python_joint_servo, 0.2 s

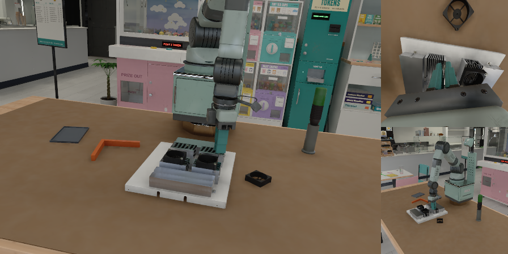R joints -25 45 -7 122 22 14 69, 377 94 81, 0 0 -100, 95 33 0, 10. Camera 1210 152 428, -93 -17 -33, -20 98 7
arm.servo_j([-0.428, 0.794, -0.129, 2.121, 0.376, 0.247, 1.207])
arm.gripper.move(0.010)

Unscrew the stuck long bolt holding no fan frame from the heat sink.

arm.servo_j([-0.431, 0.794, -0.133, 2.121, 0.384, 0.248, 1.216])
